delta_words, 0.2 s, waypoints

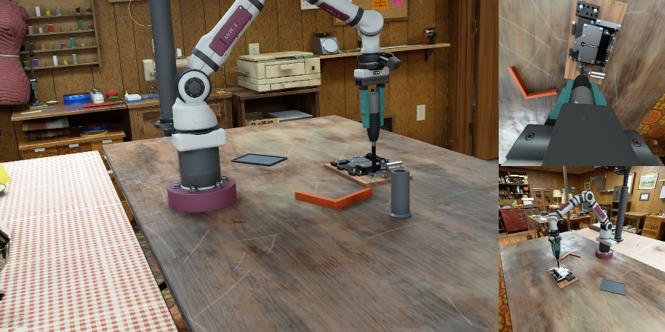R 298 296 1523, 1 100 -2, 91 0 42, 32. Camera 450, -2 25 97, 100 7 0

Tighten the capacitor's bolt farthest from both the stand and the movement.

R down 1 tipaway 0 close 32
